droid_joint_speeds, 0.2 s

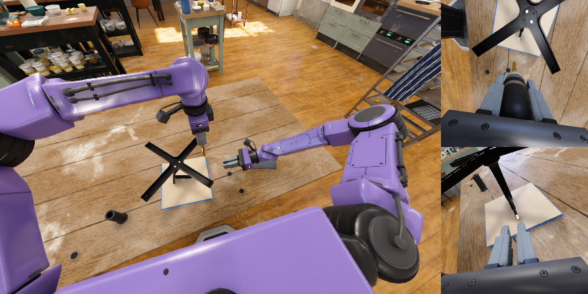R joints 99 54 30 106 46 -40 48, 426 -132 120, 16 91 -38, 96 -24 -17, 13. L joints 117 13 79 94 -33 -101 19, 433 -37 359, 0 0 -100, 100 1 0, 35. Torso joints 808. Base. Camera 119 -20 752, 54 -15 -83, -27 -96 0

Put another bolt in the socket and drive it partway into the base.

[0.33, -0.22, -0.39, 0.01, -0.02, 0.20, 0.66, 0.86, 0.17, 0.35, -0.18, 0.30, 0.03, 0.11, 0.50, 0.74, 0.000, 0.000, 0.000, 0.00]
